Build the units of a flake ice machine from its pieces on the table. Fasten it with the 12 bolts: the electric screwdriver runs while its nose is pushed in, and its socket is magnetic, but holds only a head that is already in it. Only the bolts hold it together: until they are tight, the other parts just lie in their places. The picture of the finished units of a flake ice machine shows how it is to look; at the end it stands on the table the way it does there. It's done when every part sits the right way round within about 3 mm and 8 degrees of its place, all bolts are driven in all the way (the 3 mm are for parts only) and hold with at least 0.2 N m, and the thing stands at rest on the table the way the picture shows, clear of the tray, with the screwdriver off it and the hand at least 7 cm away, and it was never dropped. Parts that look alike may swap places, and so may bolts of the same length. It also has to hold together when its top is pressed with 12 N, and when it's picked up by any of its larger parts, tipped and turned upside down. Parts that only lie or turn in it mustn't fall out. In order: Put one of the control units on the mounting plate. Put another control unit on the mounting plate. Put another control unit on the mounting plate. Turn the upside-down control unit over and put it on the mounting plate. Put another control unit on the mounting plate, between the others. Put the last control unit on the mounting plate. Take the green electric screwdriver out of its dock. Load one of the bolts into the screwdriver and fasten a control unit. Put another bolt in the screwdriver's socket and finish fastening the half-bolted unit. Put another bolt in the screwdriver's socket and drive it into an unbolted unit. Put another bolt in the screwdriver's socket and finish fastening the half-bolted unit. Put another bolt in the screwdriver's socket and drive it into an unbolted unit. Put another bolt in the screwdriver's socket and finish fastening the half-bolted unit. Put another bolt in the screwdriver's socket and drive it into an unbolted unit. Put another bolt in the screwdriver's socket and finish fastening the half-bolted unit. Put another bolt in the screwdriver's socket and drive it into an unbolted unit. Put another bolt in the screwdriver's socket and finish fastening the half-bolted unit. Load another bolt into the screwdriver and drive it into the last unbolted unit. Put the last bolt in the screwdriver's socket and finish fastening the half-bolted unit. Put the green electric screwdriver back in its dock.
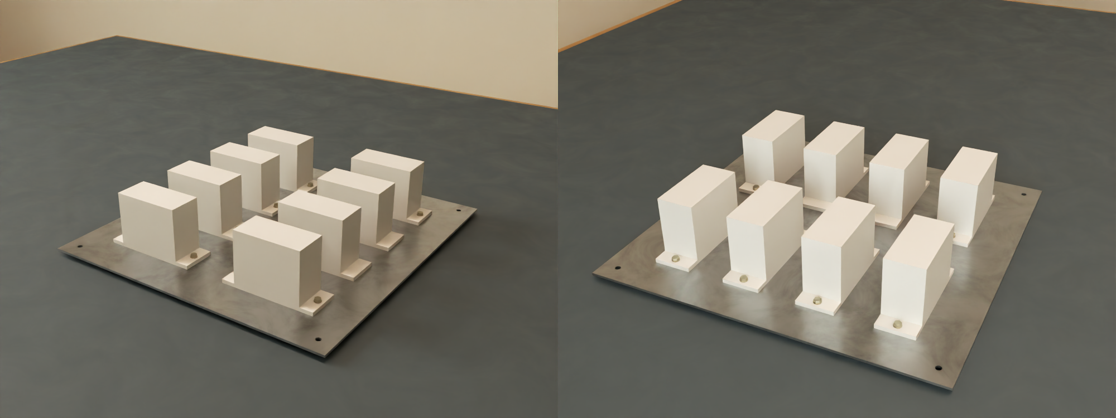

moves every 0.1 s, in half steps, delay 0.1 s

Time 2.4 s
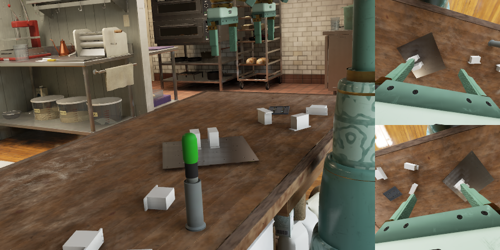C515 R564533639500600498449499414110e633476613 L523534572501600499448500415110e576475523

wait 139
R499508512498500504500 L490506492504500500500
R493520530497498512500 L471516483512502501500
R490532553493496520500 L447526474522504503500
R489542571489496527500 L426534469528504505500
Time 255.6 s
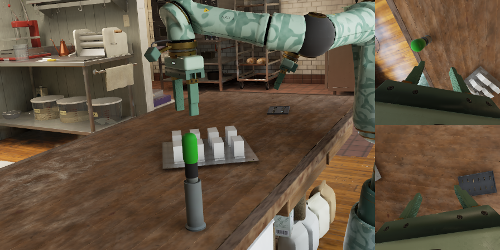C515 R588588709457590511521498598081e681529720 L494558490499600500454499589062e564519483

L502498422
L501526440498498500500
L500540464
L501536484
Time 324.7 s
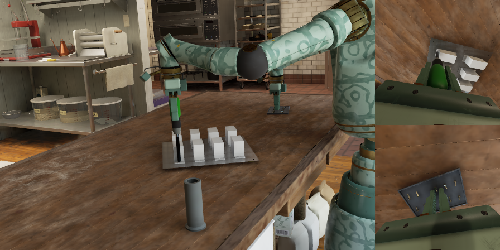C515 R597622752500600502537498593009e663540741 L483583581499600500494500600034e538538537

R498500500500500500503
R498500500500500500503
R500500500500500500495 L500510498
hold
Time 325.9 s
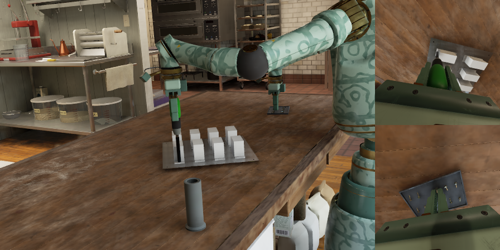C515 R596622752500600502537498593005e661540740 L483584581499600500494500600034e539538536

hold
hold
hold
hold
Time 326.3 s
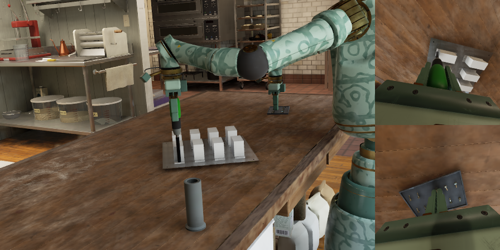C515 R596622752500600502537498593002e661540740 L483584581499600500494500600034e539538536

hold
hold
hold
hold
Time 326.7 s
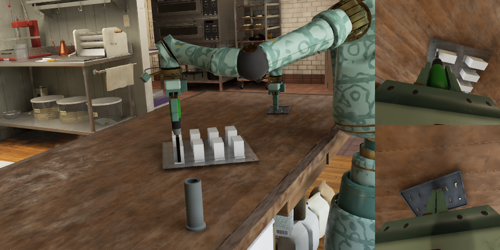C515 R596622752500600502537498593002e661540740 L483584581499600500494500600034e539538536

hold
hold
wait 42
R498498498 L500506498
R495486488502498502500 L500488498
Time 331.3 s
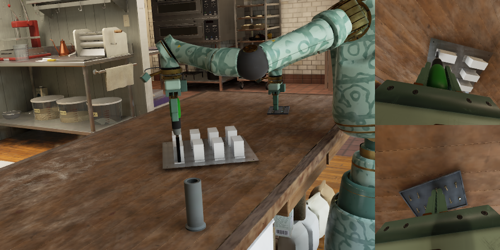C515 R596622752500600502537498593002e661540740 L483584581499600500494500600034e539538536

R489470475502494506500 L500466494
R482462451505484514500 L502436490
R477462427507476520500 L505406488
R474468413505472524500 L510396492506508500500
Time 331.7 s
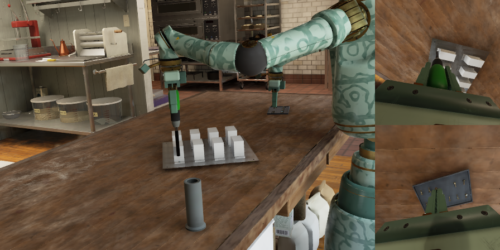C515 R593617745493600505530497596002e664538741 L483575579499600500494500600034e538535535

R470474407503470526500 L514394501510516498500
R466480408503470526500 L521398519514520495500
R466482408501472526500 L526402537516522495500
R465482406499470526500 L533412555516524495500
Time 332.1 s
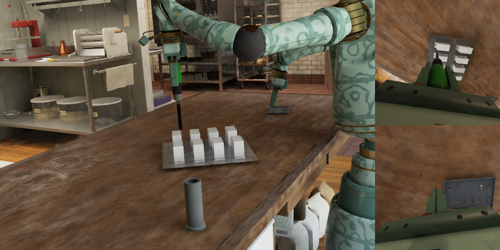C515 R585611723471596504506498600002e667539741 L487551582502600509507491599034e536522534

R465482406499470526500 L539424566514524493500e489454523
R465484404497470526500 L544440578514522493500
R465486404495472526500e484520491 L548452586516522493500
R463488404495472526500 L550466592516522491500e490476535
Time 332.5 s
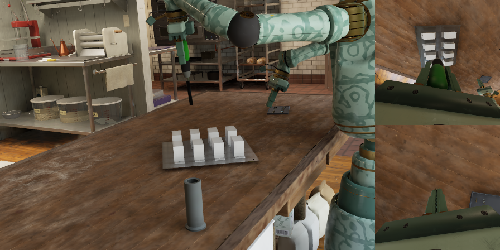C515 R578608705456590496487498599002e666543740 L494539596507598517521482596034e535516538

R461488406493470526500 L552478592514522491500
R461488406491470526500 L551492596514522491500
R461486406491470526500 L551502600514522491500
R464490414491474522500 L553514600514522489500
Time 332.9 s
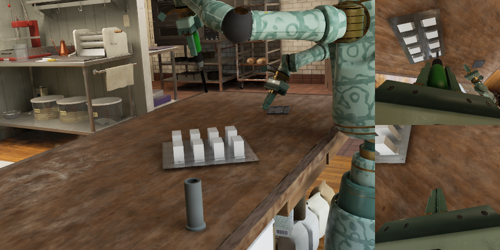C515 R569605685442579481467498594002e660549738 L505536616517595525535471589034e532513547

R467496428491478518500 L555522596514522489500
R471500445493484512500 L554532588512522489500
R476502463496492508500 L556538579512520489500
R487502481 L558546573511520487500
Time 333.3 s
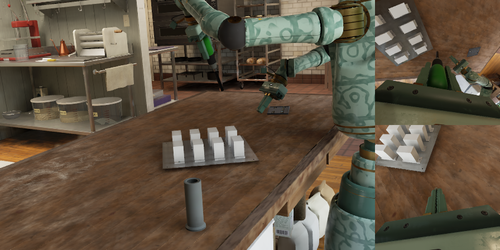C515 R562605671437571468453498589002e654554733 L516542636529591529546461579034e530519560

L561554567511520487500e510560552
L563560561511520487500
R502498500500498500500 L565562555509520488500
L556564547507520488500
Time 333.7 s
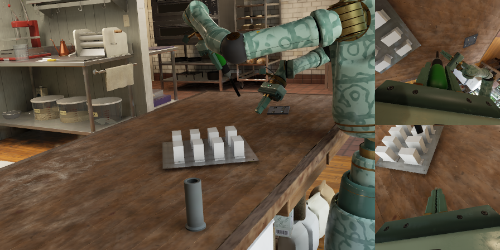C515 R561605669436570468453498588002e652555732 L531555651543585530554449567034e533533572

L546558540507516488500
L535550526506510492500
L529540515504506496500
L516522507
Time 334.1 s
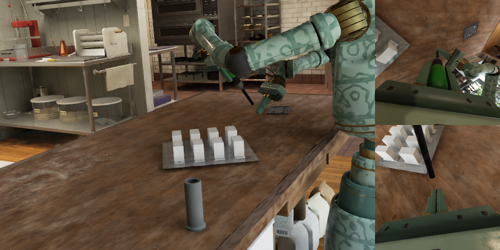C515 R561605669437570467452498588002e652554732 L538566657550581529556444560034e536541577

hold
hold
hold
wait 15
L500502500
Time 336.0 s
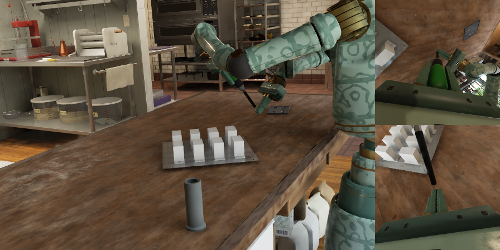C515 R561605669437570467453498588002e652554732 L540568658551581529556443560034e537543578

L500508500
L502510500
L502510500
L502508500
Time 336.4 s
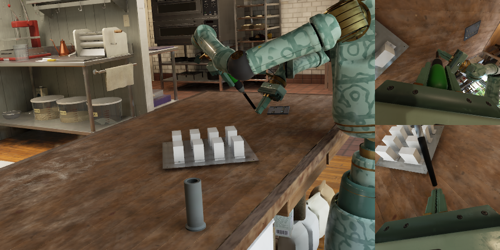C515 R561605669437570467453498588002e652554732 L540570658551581529557443560034e537545578

L502504500
L504502502
hold
L504500500
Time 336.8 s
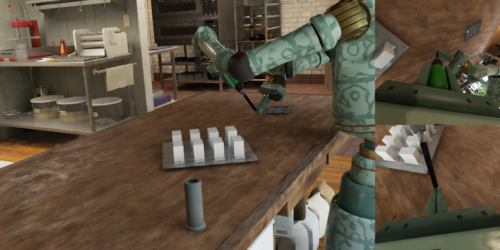C515 R561605669437570467453498588002e652554732 L540571658551581529556443560034e538545578

L504500500
L502502500
L502502500
L504504500
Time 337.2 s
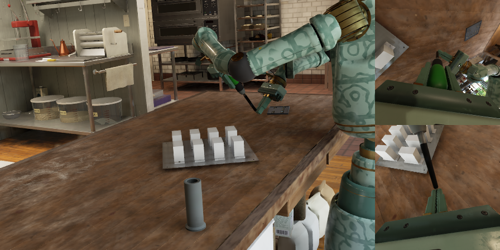C515 R561605670437570468453498588002e652554732 L540572658551581529556443560034e538546578

R502496500 L500496498
hold
R500498500500500500500
R500502498 L502498500
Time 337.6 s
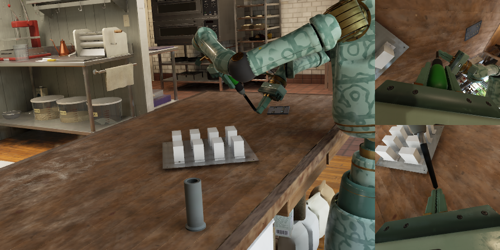C515 R561605670437570467453498588002e652554732 L540572658551581529556443560034e538545578

hold
R502498500
L502500500
L506504502
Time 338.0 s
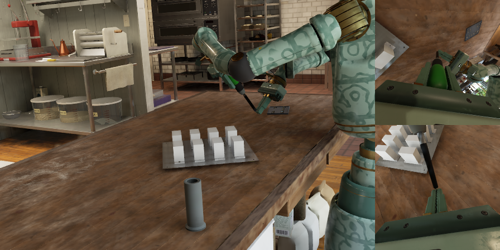C515 R561605670437570468453498588002e652554732 L540572658551581529556443560034e538546578

L508508502
L508508502
L508506502
L508506504500500498500
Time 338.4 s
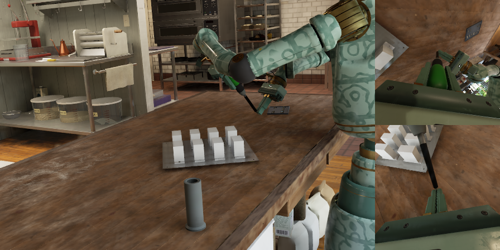C515 R562606670438571468452498588002e652554732 L541573659551581529556443560034e538546578

hold
L508506502
L506504500
L504500498
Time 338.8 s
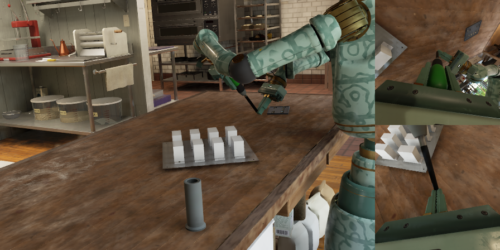C515 R562606670437571468452498588001e652554732 L541573659551580530556442560034e539547578

L502498498
L500496498
hold
hold
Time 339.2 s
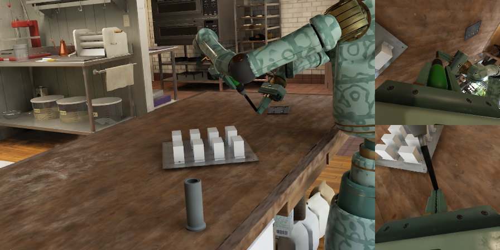C515 R562605670437571468452498588002e652554732 L541572659552580530556442560034e538546578

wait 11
L502500500
hold
hold
hold
hold
hold
hold
hold
R500498498500500502515
R500498498500500502512 L500498500
hold
hold
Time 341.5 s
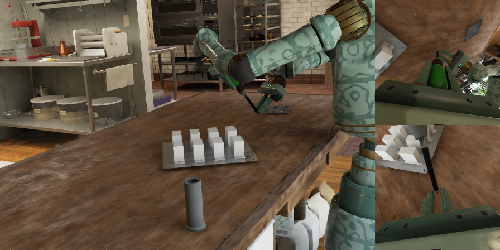C515 R561605669437570468452498588017e652554732 L541573659551581529556443560034e538546578

hold
L500496498
L500496496
L500496496
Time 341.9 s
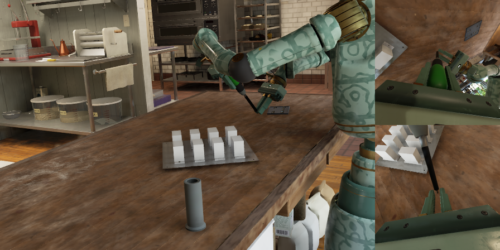C515 R561605669437570468452498588014e652554732 L541572659551581529556443560034e538546578

R504496502 L498492496
R515484511 L488476493
R525472527500502498500 L473460483500498502500
R535476554504508492500 L455456470496492506500
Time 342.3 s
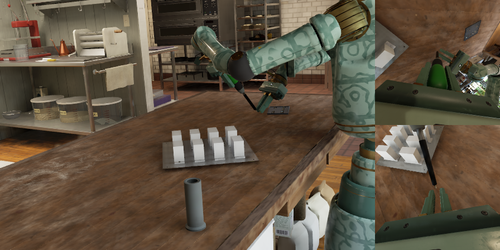C515 R564602672437571468453498588014e655552734 L538568657551581529556443560034e537543577

R542488576505516486500 L442460457494482510500
R540496588507524482500 L436466451491476514500
R536500592509528480496 L431472447487472519500
R534504592509528478500 L431476447485470519500
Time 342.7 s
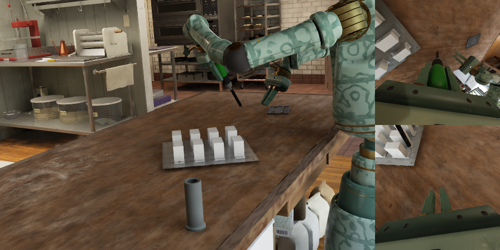C515 R572601690442579481467498594009e664544739 L524561647537588531551453573034e533536569

R536508592509528476500 L433480447485470517500
R537510594507530474500 L437486445485470515500
R537508596505530474500 L441492445485470515500
R537510594503528474500 L439498443483470513500
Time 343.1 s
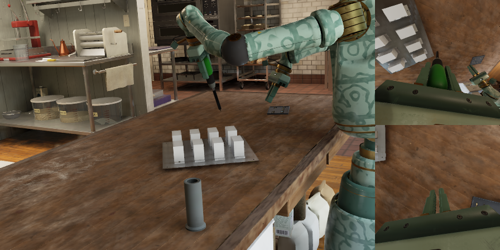C515 R580603710455589496488498599009e669538742 L510559636519594527537468587034e532530561

R536514592503528474500 L437502439480470511500
R538516590501528476500 L437504437480468511500
R540516592501530476500 L441508437480468511500
R540516590499528474500 L447512436480470509500
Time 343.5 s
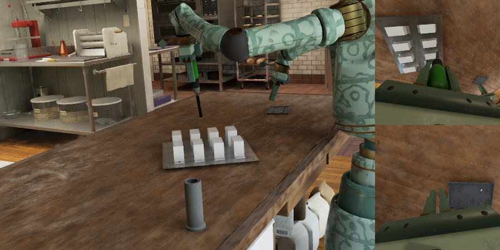C515 R588606730472596504508498600009e672534743 L497560623507599516518483597034e532526557

R538518588497528474500 L449516438480470509500
R534520586497528476500 L449526440480470507500
R532522585495528476500 L453536442482474505500
R527524573495524478500 L459550446488484503500
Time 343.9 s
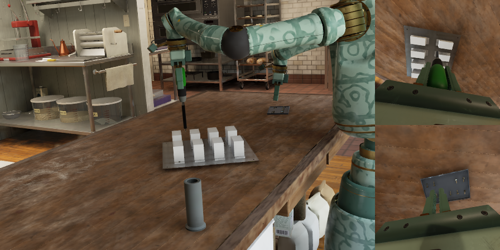C515 R595610746488599505526498597009e671533743 L487565611500600504499496600034e532525555

R523524557495520484500 L468556455
R516524537498514490500 L483552469
R509524522500508494500 L497540482
R504516510 L504520492
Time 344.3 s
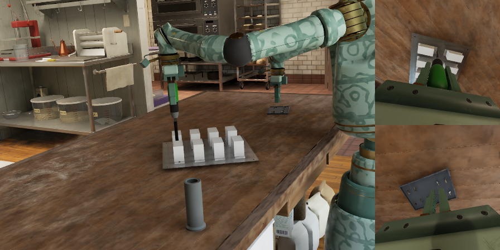C515 R599615757499600502538499592009e666535742 L481577603500600500494500600034e532530554

L502504496
L502498500500500500500
hold
hold
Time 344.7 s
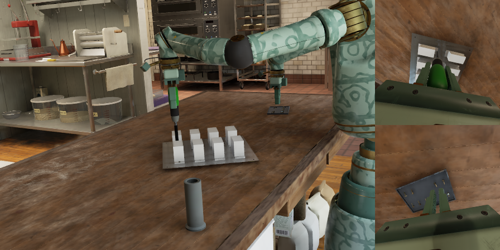C515 R599616757500600502539498592009e665536742 L481578602499600500494500600034e533532553

hold
hold
hold
hold
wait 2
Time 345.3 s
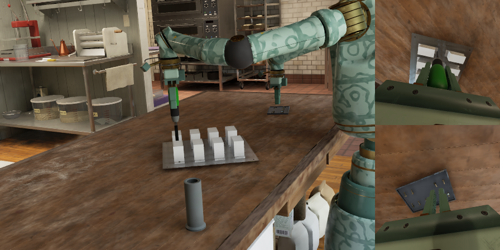C515 R599616757500600502539498592009e665536742 L481578602499600500494500600034e533532553

hold
hold
hold
hold
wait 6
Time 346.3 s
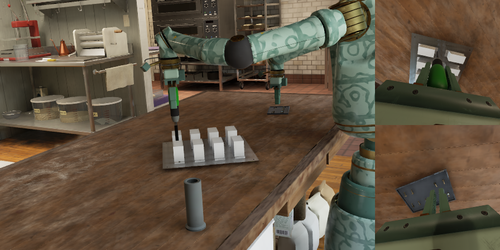C515 R599616757500600502539498592009e665536742 L481578602499600500494500600034e533532553

L502498496
L504500494
L504500492
L502500492
